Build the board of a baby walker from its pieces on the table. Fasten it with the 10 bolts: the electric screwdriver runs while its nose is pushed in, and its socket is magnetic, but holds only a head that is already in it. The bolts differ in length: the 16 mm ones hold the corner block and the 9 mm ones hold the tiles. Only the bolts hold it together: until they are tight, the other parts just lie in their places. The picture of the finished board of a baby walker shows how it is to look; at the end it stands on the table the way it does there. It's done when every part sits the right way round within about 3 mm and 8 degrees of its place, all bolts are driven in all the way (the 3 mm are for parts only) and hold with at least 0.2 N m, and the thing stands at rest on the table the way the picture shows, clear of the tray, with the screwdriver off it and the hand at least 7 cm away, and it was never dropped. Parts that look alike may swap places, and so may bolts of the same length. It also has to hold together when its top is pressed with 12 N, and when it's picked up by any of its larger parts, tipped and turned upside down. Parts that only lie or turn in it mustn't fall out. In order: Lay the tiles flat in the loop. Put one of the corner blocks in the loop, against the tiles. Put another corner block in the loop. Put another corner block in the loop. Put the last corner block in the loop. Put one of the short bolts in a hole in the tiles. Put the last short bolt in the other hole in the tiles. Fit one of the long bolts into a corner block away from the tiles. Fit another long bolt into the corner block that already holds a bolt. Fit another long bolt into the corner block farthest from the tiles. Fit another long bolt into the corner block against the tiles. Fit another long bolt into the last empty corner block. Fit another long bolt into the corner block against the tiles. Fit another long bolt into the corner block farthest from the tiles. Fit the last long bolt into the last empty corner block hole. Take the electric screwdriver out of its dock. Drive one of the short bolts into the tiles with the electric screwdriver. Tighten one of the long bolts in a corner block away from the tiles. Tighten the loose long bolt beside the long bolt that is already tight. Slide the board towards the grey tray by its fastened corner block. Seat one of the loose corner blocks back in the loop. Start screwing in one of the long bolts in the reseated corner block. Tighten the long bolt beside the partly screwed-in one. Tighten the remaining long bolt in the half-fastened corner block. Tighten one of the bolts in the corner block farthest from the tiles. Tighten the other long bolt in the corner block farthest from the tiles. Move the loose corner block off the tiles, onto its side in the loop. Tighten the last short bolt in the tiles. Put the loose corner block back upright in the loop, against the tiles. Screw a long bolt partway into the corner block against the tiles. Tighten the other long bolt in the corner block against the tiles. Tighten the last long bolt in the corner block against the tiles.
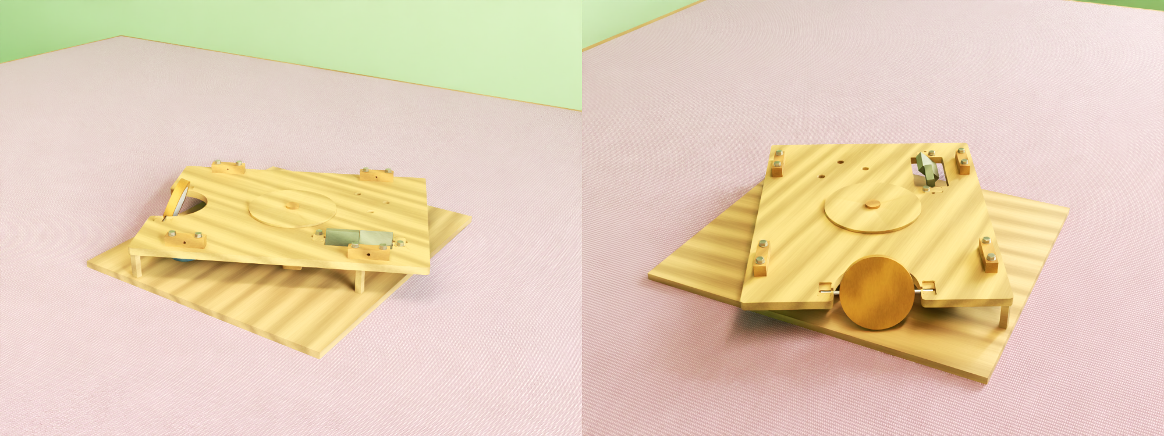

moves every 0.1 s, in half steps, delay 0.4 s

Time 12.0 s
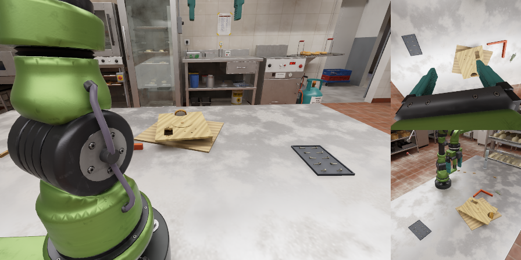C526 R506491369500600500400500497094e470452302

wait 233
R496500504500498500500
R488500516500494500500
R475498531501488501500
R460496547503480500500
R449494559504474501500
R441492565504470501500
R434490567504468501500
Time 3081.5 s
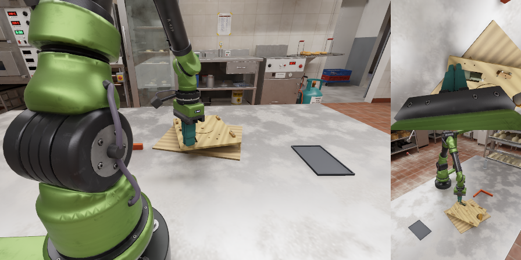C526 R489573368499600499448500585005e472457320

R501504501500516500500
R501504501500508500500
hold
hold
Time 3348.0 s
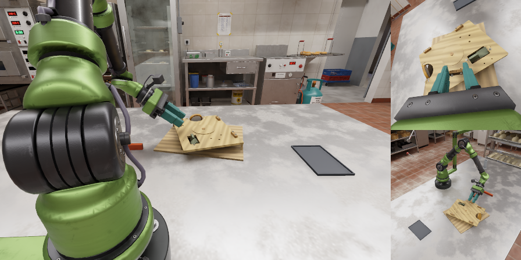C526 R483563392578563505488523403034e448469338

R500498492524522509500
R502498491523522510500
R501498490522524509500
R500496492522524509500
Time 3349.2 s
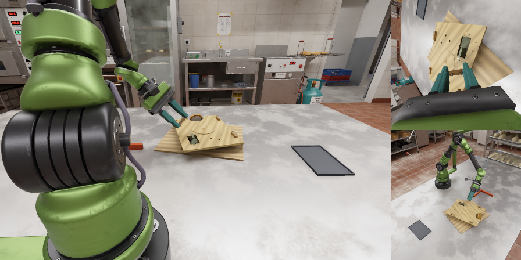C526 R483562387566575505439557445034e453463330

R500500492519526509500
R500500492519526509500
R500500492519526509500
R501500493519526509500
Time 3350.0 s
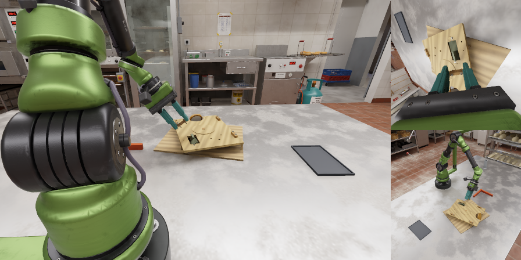C526 R483562383557582504419557487034e456460325

R498502490516528509500
R498502490516528509500
R501500490516528509500
R502500491516528509500
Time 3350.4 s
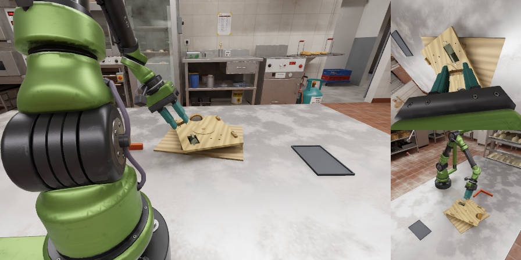C526 R483562381551586505415550514034e457458323

R501502490513528509500
R500504492513528509500
R498504493515530511500
R498502493515530511500
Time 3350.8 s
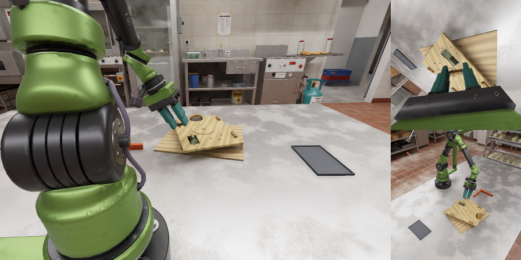C526 R483562379546588505417541538034e458457320

R498502493513530509500
R500504492512530508500
R501506490512530508500
R501506490513530509500
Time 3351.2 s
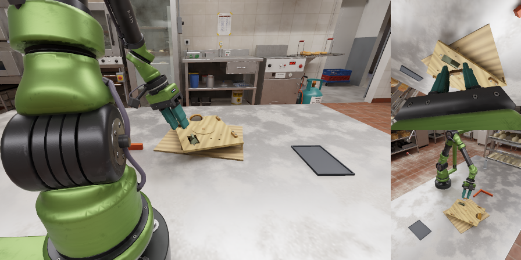C526 R483563378541591505425530559034e459456319

R500508492512530511500
R500510492510530509500
R500512492510530509500
R500514492510530509500
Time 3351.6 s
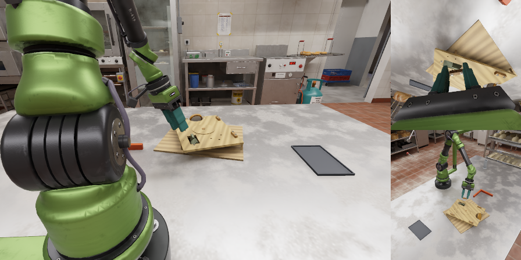C526 R483563376537593505437521575034e459456317

R501514493510528509500
R500514492509526508500
R498510493506520505500
R498506496502512504500
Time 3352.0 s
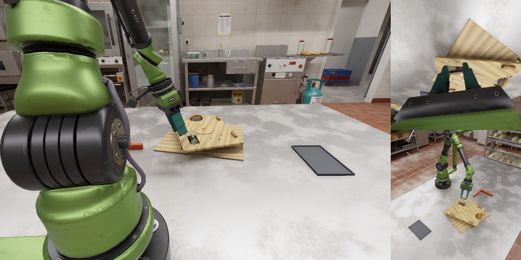C526 R483565374531595506457509590034e460455316

R499502499500506503500
R500500500501502501500
hold
hold
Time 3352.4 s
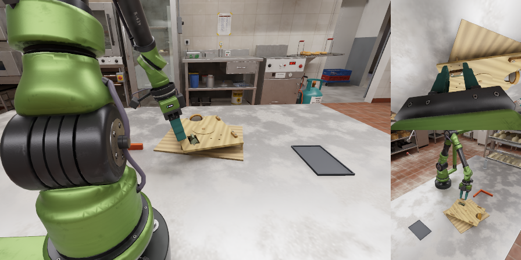C526 R483568372526596506474501597034e461455317

hold
hold
hold
hold
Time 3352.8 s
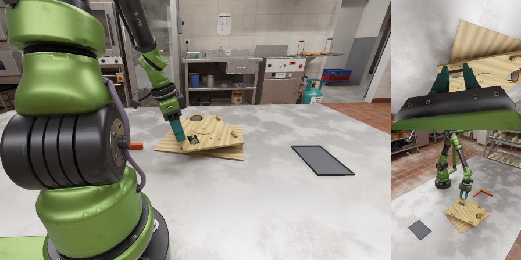C526 R483568372525597506476500597034e461455317

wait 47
R500502500
R500504500
R501506499
R501508499
R503508500
hold
R500502500
hold
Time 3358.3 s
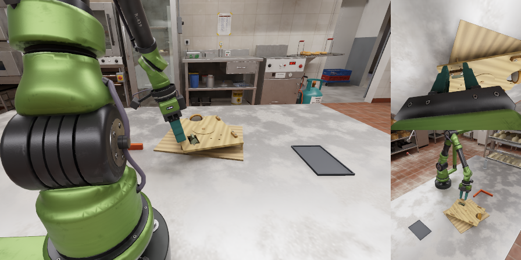C526 R483569372525597506476500597034e461456317

hold
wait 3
R501500499
hold
R501500499
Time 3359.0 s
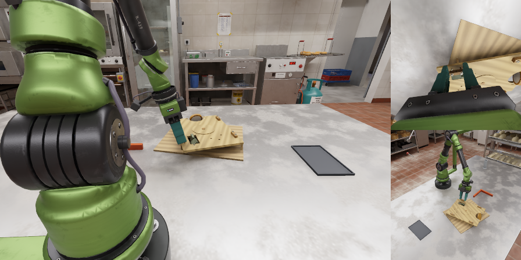C526 R483570372525597506476500597034e461456318

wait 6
R500500503
hold
R500500500
hold
hold
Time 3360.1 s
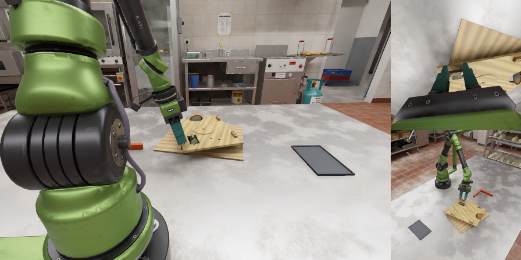C526 R483570372525597506476500597034e461456318

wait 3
R500502500
hold
R500504500
R500504500
R500504500
R500504500
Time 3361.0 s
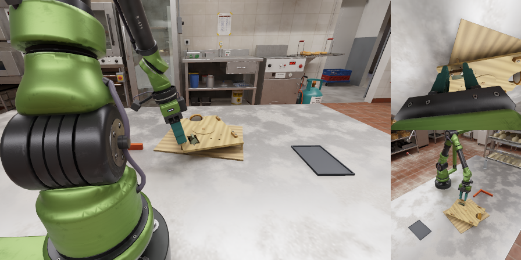C526 R483570372525597506476500597034e461456318

hold
R500502500
R500504500
hold
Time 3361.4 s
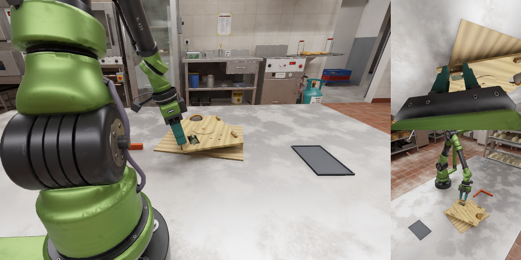C526 R483571372525597506476500597034e461456319

R501502499
R501502501
R501502501
R500504500
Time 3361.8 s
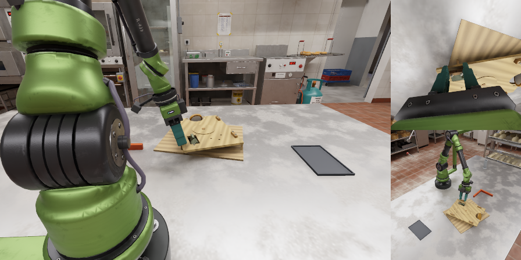C526 R483572372525597506476500597034e461456320

hold
R500504500
R500500500
hold
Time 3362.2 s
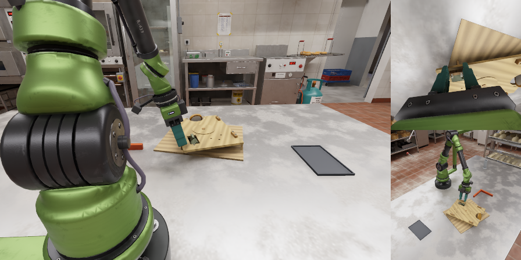C526 R483572372525597506476500597034e461457320

hold
hold
hold
hold
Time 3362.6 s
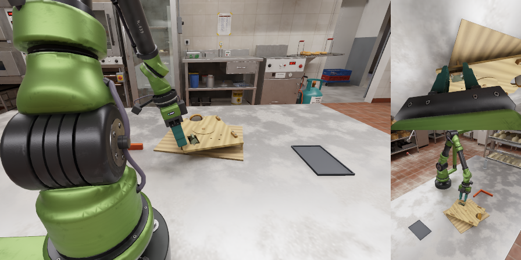C526 R483573372525597506476500597034e461457320

hold
hold
hold
hold
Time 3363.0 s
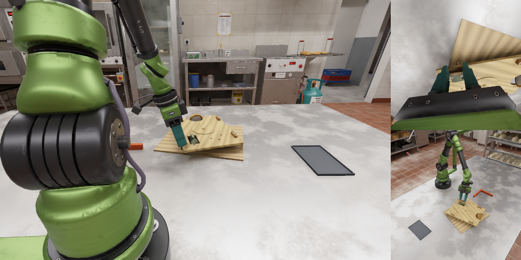C526 R483573372525597506476500597034e461457320

hold
hold
hold
hold
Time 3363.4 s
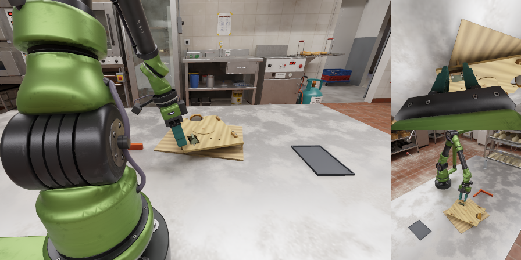C526 R483573372525597506476500597034e461457320

hold
hold
hold
hold
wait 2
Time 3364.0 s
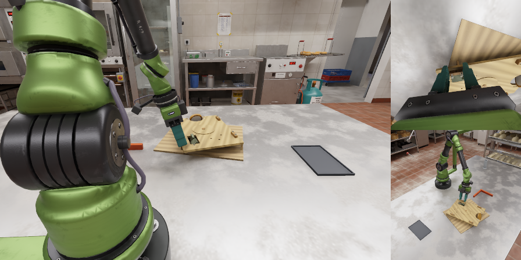C526 R483573372525597506476500597034e461457320

hold
hold
hold
hold
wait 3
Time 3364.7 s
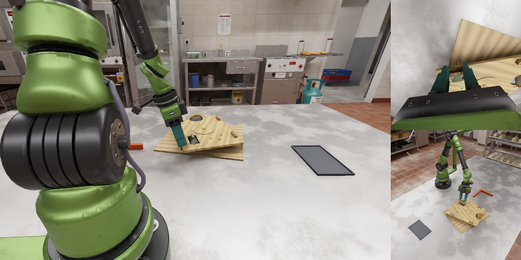C526 R483573372525597506476500597034e461457320

hold
hold
hold
hold
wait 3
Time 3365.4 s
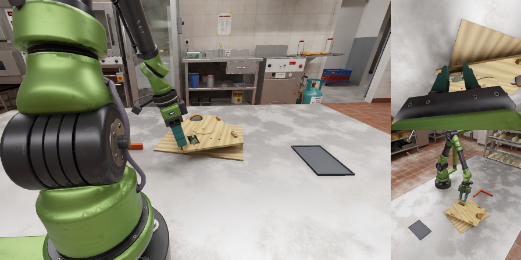C526 R483573372525597506476500597034e461457320

hold
hold
hold
hold
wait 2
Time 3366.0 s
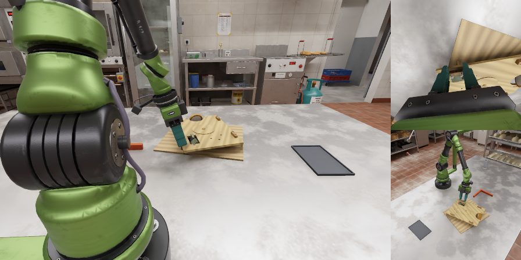C526 R483573372525597506476500597034e461457320

hold
hold
hold
hold
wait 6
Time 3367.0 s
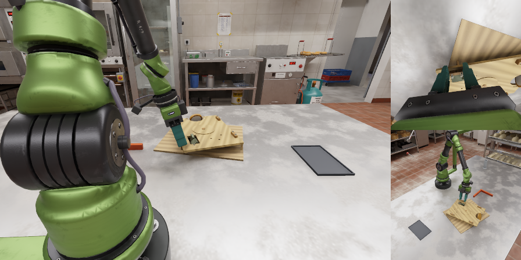C526 R483573372525597506476500597034e461457320

hold
hold
hold
hold
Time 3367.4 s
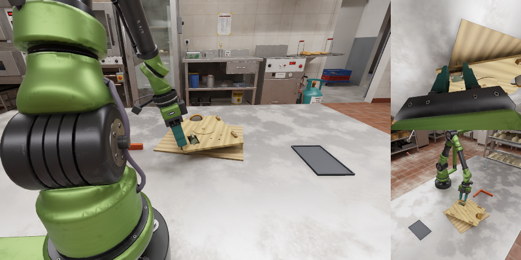C526 R483573372525597506476500597034e461457320

hold
hold
R499500499
hold
hold
R500500500499500501500
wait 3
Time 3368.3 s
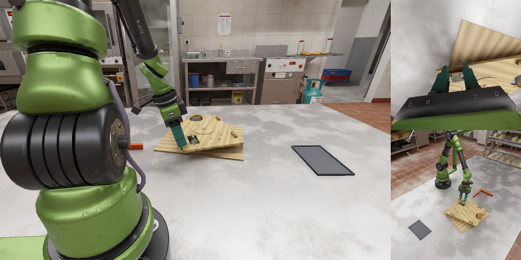C526 R483573372525597506476500597034e460457320

hold
hold
R497500500
hold
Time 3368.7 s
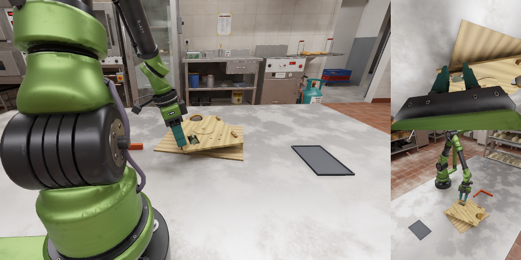C526 R483573372525597506476500597034e461457320

hold
hold
hold
hold
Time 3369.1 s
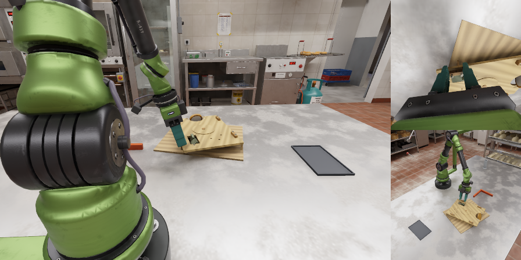C526 R483573372525597506476500597034e461457320

hold
hold
R501500501
hold
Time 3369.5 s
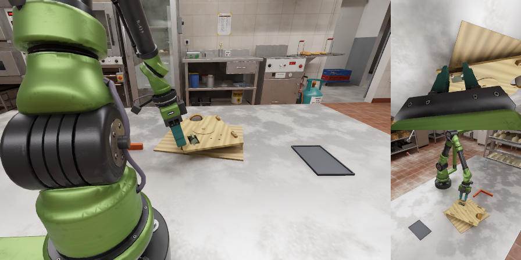C526 R483573372525597506476500597034e461457320

hold
hold
hold
hold
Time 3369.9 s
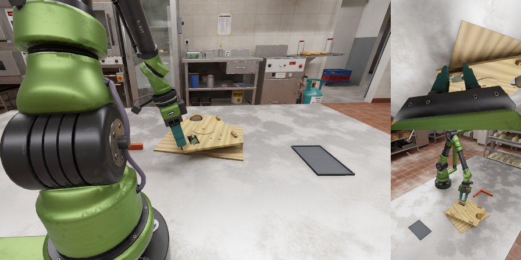C526 R483573372525597506476500597034e461457320

R501500499
hold
R501502499
hold
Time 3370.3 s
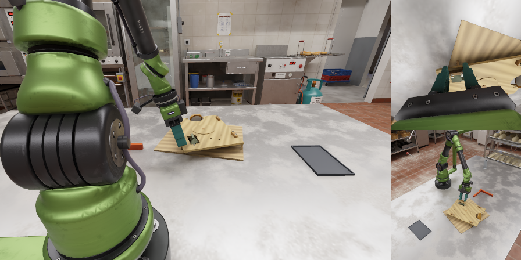C526 R483573372525597506476500597034e461457320

hold
hold
hold
hold
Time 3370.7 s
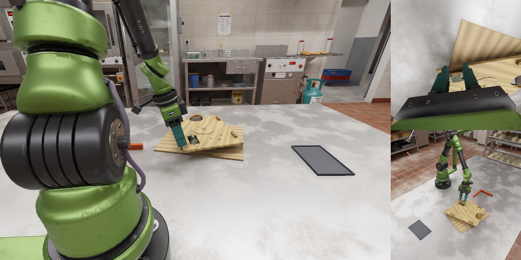C526 R483573372525597506476500597034e461457320

R500502500500500500514
R500502500500500500511
hold
hold
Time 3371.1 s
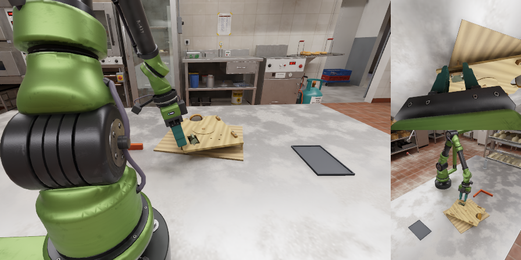C526 R483573372525597506476500597034e461457320

R500500500
hold
hold
hold
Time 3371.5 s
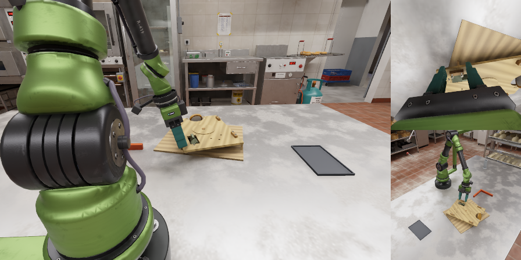C526 R483573372525597506476500597045e461457320

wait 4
R500498500
R500496500
R500492500
R500488500
R500484500
R499480501
R499480501
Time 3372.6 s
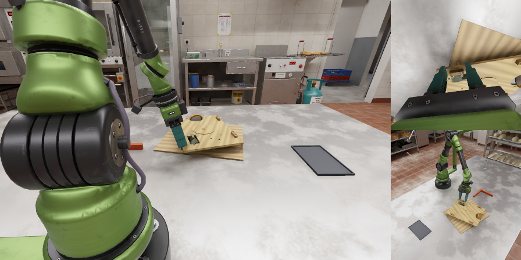C526 R483572372525597506476500597045e461457320

R500482500
R500488500
R501492501
hold
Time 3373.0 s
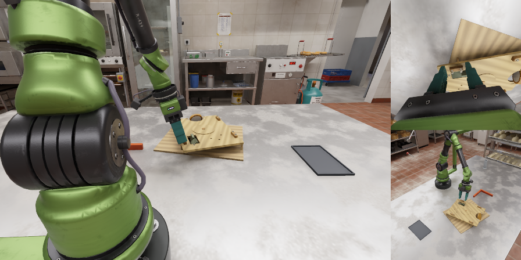C526 R483569372525597506476500597045e461456317

R500498500
hold
hold
hold
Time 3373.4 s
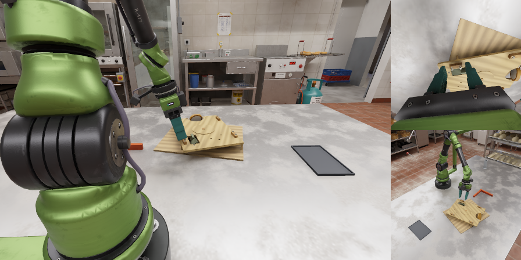C526 R483566372525597506476500597045e461455315

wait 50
R500498500
R500492500500498500500
R500488500500494500497
R501484501497486500500
R503484500492474500500
R503486500489460501500
R501492499487450499497
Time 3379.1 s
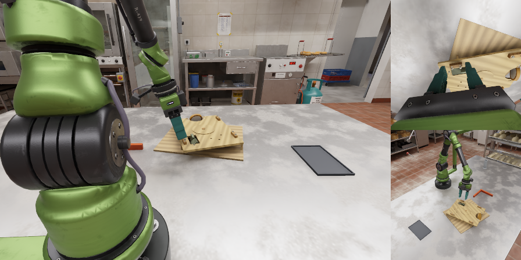C526 R483565372525597506476500597045e461454314

R503498497486444501500
R503500497485440502497
R501500499485438502500
R503500500486438501497
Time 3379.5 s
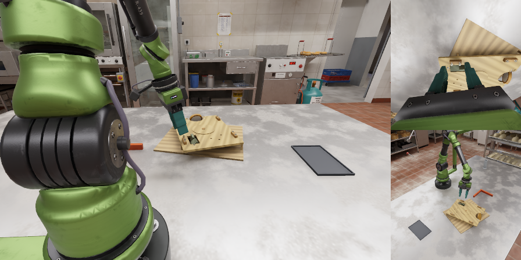C526 R483562372523597506458504591042e462454312

R503500500486438501500
R503500500487438502497
R503500500487438502500
R503500500489438501497
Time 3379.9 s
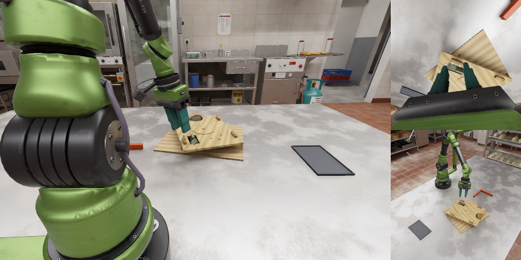C526 R484562371520598505424512564036e464454312

R501500499489438501500
R501498499489438503497
R500498500489438503500
R500500500490438502497
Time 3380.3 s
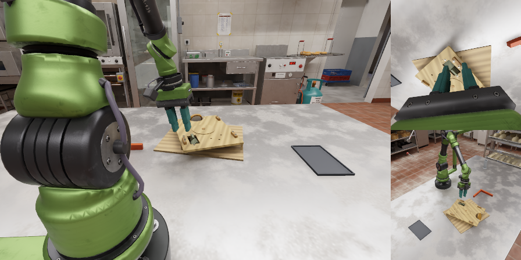C526 R485562371517598504404516522030e465454312

R501500499490436502500
R503500500492436503497
R503500500492438503500
R503500500493438502497
